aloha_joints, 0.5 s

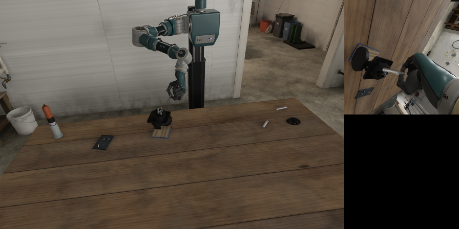R joints 93 49 -103 96 48 -73 -7, 629 -292 231, 19 -80 -57, 69 52 -50, 0, tips 17 36 106, 19 56 107, 7 45 63, -11 43 56, -22 42 51. Torso joints 722. Base. Camera 1581 -350 761, -83 6 -56, 11 99 -6
[1.617, 0.851, -1.805, 1.680, 0.838, -1.272, -0.123, 0.00, 0.017, 0.036, 0.106, 0.019, 0.056, 0.107, 0.007, 0.045, 0.063, -0.011, 0.043, 0.056, -0.022, 0.042, 0.051, 0.722, 0.000, 0.000, 0.000]

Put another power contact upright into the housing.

[1.610, 0.859, -1.810, 1.676, 0.828, -1.259, -0.141, 0.00, 0.018, 0.041, 0.104, 0.019, 0.051, 0.105, 0.007, 0.045, 0.064, -0.011, 0.043, 0.055, -0.022, 0.042, 0.052, 0.722, 0.000, 0.000, 0.000]
